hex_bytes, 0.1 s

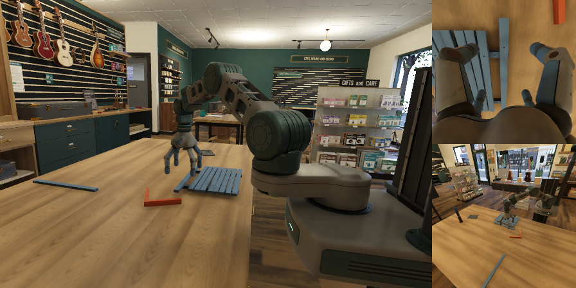R -128 313 945, 0 100 0, -58 0 82, 133, tips 0 -75 158, 77 0 158, 0 77 158, -77 0 158. Base. Camera 398, 1 21 98, 100 -4 0

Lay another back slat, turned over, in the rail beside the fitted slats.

7F780581B8008008004B18008338017D48008008007D8800828800800800800800
